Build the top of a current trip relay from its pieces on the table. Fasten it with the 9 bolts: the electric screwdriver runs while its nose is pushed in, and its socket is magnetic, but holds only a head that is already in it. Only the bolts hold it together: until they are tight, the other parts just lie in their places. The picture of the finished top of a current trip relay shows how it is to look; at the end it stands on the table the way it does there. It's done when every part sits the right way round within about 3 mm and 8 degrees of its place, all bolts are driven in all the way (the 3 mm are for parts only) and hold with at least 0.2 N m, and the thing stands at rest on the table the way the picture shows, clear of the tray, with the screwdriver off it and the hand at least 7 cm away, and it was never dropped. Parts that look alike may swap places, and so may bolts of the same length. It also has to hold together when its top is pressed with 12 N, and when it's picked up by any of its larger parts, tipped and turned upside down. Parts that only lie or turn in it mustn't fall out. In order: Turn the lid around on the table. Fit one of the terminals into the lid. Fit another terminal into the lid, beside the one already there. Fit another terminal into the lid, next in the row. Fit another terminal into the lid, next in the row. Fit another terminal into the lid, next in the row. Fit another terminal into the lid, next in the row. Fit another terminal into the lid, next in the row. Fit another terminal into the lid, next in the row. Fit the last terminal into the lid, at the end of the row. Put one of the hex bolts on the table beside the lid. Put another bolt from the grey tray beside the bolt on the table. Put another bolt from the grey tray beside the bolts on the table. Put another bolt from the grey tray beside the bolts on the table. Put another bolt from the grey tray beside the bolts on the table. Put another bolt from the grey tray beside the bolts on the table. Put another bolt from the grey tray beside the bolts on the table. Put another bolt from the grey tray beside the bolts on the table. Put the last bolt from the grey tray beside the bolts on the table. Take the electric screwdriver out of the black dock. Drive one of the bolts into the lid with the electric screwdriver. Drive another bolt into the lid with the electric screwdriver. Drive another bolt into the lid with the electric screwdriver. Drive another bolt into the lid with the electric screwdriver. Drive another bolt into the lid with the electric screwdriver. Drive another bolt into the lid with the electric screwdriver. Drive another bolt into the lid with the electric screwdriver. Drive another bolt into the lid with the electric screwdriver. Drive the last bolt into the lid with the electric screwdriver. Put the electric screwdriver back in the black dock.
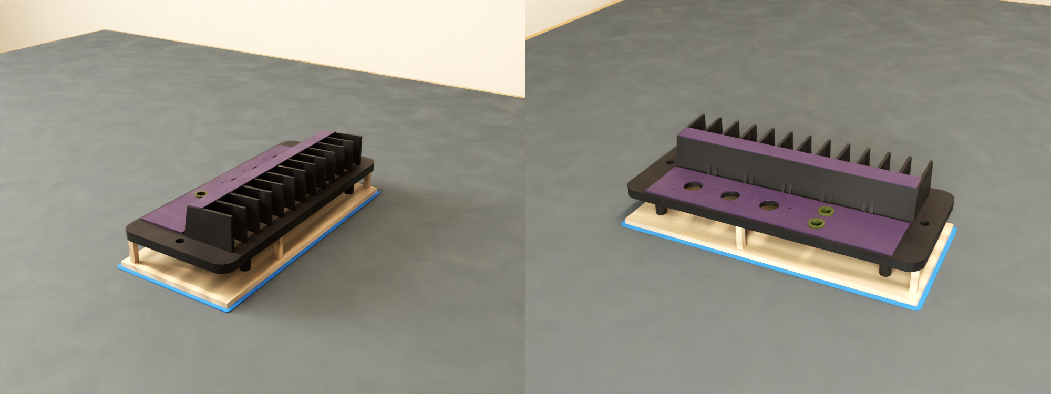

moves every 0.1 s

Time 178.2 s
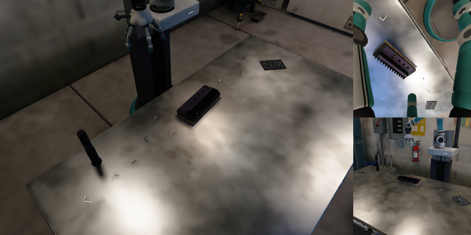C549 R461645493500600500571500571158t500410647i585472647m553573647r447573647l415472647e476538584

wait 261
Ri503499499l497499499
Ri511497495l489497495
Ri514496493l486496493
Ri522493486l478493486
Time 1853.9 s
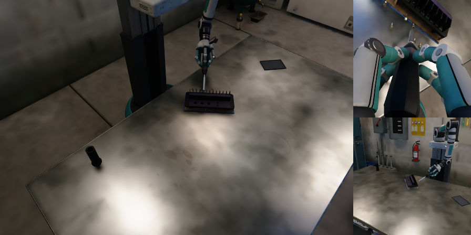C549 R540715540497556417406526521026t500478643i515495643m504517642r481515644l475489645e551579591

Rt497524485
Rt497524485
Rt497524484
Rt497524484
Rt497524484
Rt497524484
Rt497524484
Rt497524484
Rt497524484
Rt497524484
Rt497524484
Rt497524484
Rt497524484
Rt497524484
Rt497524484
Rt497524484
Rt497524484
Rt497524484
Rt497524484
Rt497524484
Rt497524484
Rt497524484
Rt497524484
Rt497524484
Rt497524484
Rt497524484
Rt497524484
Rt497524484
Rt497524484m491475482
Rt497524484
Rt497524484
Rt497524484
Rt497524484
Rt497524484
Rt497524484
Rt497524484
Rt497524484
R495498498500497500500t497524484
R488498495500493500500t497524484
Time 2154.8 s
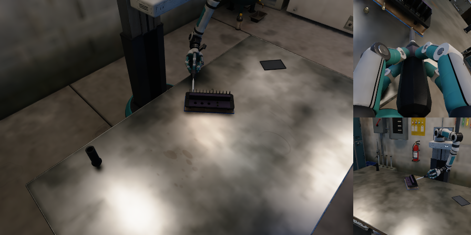C549 R525727543494529404405529515027t500480646i520494646m513519646r486518647l480494646e556611606

R500500499t501513493
R500500498t501513493
R499499498t501513493r528477475
Rt501513493
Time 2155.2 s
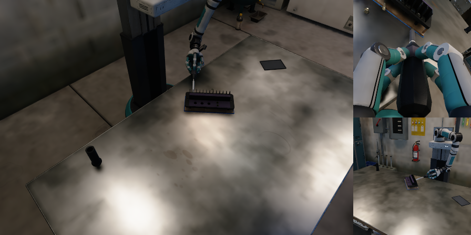C549 R525728542494529404405529515027t500480646i520494646m513519646r486518647l480494646e556612605

Rt501513493
R499499500t501513494i473519478m479472476
Rt501513494
Rt501513494
Rt501513493m479473476r528477476l523506486
Rt501513493i473518479
Rt501512493i474518479m480473477r527478477l522505486
Rt501512494i474518480m480474478l522505487
Rt501512494
Rt501513494i473518479m479473477l523506486
Rt501513493r528477476
Rt501513493
Rt501513493r527478477
Rt501513493i474518479m480473477
Rt501513493
Rt501513493
Rt501513493l523505486
Rt501513493
Rt501513493
R499498499t501513493
R499498498t501513493
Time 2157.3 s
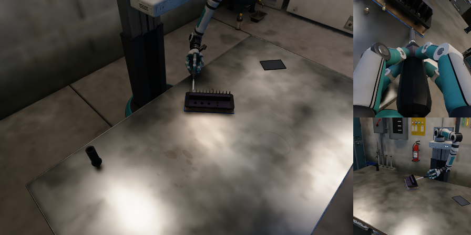C549 R525728542494529404405529515027t500480647i520494646m513519646r486518647l480494646e556612604

R499499497t501513493
R499499497t501513493
R499499497t501513493
R498499497t501513493m479473477r528477476
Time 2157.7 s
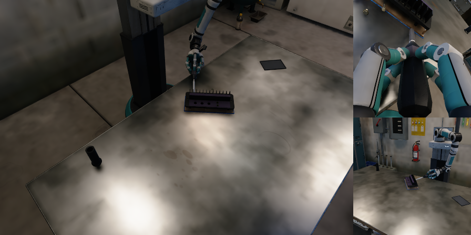C549 R525728541494529404406529515027t500481646i520494646m513519646r486519647l480494646e556612603

Rt501513494i473518479
Rt501513493m479473476l524506485
Rt501513493i473518478m479472476r528477475
Rt501513493
Rt501513493
Rt501513493
Rt501514493m479472475
Rt501514493i472519478r529476475
Rt501514493
R499499499t501514493
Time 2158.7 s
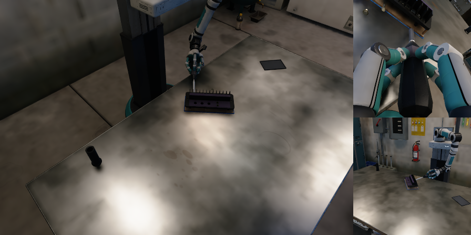C549 R525727541494529404405529514027t500481646i520494646m513519646r486519647l480495646e556612603

Rt501513493l524505485
Rt501513493
R498498499t501513493i473519478
Rt501513493
Rt501513493
Rt501514493
R499498499t501514493i472519478r529476474
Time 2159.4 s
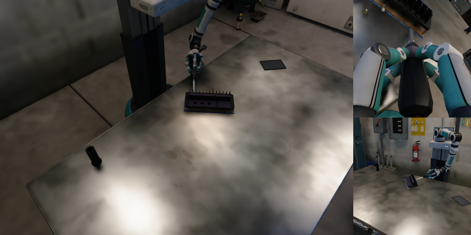C549 R525727541494529404405529514027t500481646i520494646m513519646r486519647l480494646e556611603

Rt501514493
Rt501514493
Rt501513493
Rt501513493i473519478r529477475
Rt501513493
Rt501513493
Rt501513493
Rt501514493
Rt501514493i472519478r529476474
Rt501514493
Rt501513493
Rt501513493i473519478
Rt501513493r528477475
Rt501513493
Rt501513493
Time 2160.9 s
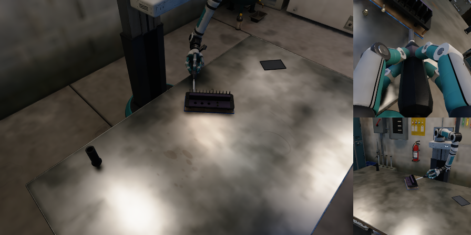C549 R525727541494529404405529515027t500481646i520494646m513519646r486518647l480494646e556611603

Rt501514493r529476474
Rt501514493
Rt501514493
Rt501513493
Rt501513493
Rt501513493r529477475
R498498501t501513493
R497497503t501513493
R499489503505501500500t501513493
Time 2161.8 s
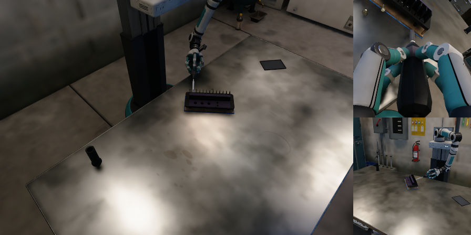C549 R525727541494529404405529515027t500480646i520494646m513519646r486519647l480494646e556611603

R501481502511501499500t501514493
R500476501514500499500t501514493
R499476501513500499500t501514493
R499480501511500499500t501513493
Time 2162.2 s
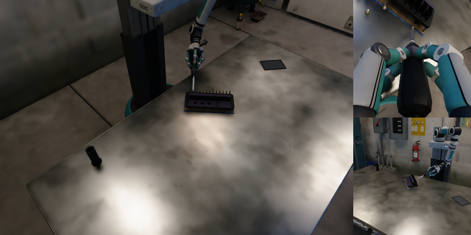C549 R525719542494545411406527520027t500480646i520494646m513519646r486519647l480494646e555592598

R499485501509500499500t501513493m479473476r528477475
R498491500506500499500t501513493l524505486
R499496500502500500500t501513493
Rt501513493
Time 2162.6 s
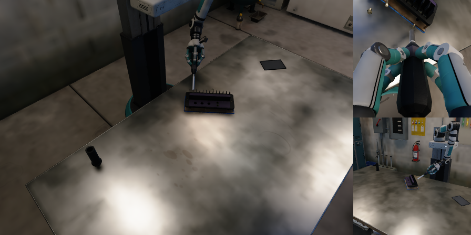C549 R525715543494554416406525522027t500480646i520494646m513519646r486518647l480494646e553583595

Rt501513493
Rt501513493
Rt501513493
Rt501513493
Rt501513493
Rt501513493
Rt501513493
Rt501513493
Rt501513493
Rt501513493
Rt501513493
Rt501513493i473518479
Rt501513493
Rt501513493
Rt501513493
Rt501513493
Rt501513493
Rt501513493
Rt501513493
Rt501513493
Rt501513493
Rt501513493
Rt501513493
Rt501513493
Rt501513493
Rt501513493
Rt501513493
Rt501513493
Rt501513493
Rt501513493
Rt501513493
Rt501513493
Rt501513493
Rt501513493
Rt501513493
Rt501513493
Rt501513493
Rt501513493m480473477
Rt501513493
Rt501513493
Rt501513493
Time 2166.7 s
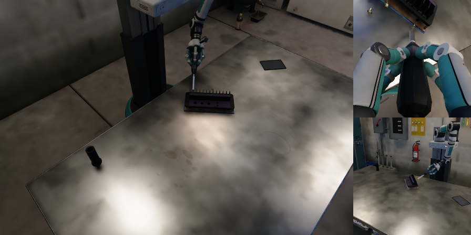C549 R525715543494553416406525522027t500480646i520494646m513519646r486518647l480494646e553583595

R500504501497501500500t501513493
R503512502492503500500t501513493
R506520504487505501500t501513493
R507524505484506502500t501513493r528477476
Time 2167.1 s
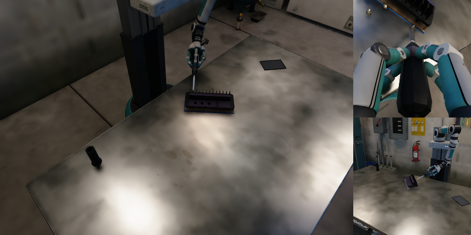C549 R527720543491544411407527523027t500480646i520494646m513519646r486518647l480494646e555593600

R506523502486505502500t501513493
R504518498490504501500t501513493
R502510496494502500500t501513493
R500504496t501513493
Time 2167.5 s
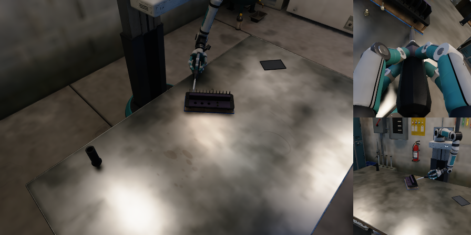C549 R529728543484529406408529524027t500480646i520494646m513519646r486518647l480494646e556609603

R499500498500500500500t501513493
R499499499t501513493
Rt501513493
R499499500t501513493
Rt501513493
Rt501513493
Rt501513493l524505485
Rt501513493
Rt501513493
Rt501513493
Rt501513493
Rt501513493
Rt501513493
Rt501513493
Rt501513493
Rt501513493
Rt501513493
Rt501513493
Rt501513493
Rt501513493
Rt501513493
Rt501513493
Rt501513493
Rt501513493
R499498499t501513493
